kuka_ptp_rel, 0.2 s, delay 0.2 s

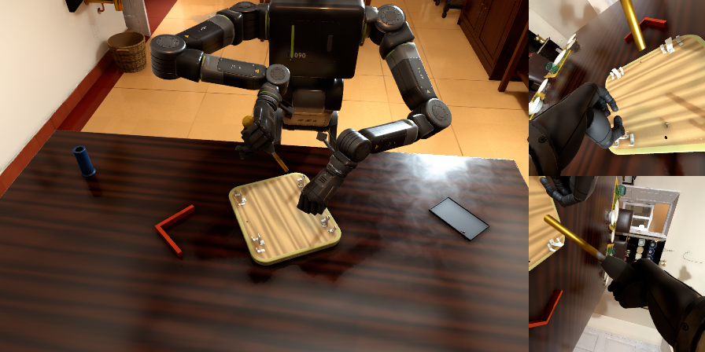R joints 94 36 -101 126 21 -101 39, 498 -174 271, 48 -70 -54, 85 52 8, 0, tips 16 52 119, 25 50 126, 5 39 119, -10 38 73, -22 37 70. L joints 56 26 -63 91 54 -62 6, 515 24 88, 0 -1 -100, -65 76 0, 2, tips 17 -34 106, 18 -59 108, 7 -44 74, -10 -40 66, -22 -39 60. Torso joints 301. Base. Camera 1299 -29 943, -73 -8 -68, -10 99 -1

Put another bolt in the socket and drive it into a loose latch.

R: PTP_REL {A1 1.33, A2 6.08, A3 -1.31, A4 2.03, A5 -0.64, A6 3.92, A7 -1.28}
L: PTP_REL {A1 -2.94, A2 1.03, A3 1.22, A4 3.92, A5 -5.90, A6 -0.94, A7 9.29}
L: GRIP(2.3)
SET_torso({t1 -1.5})
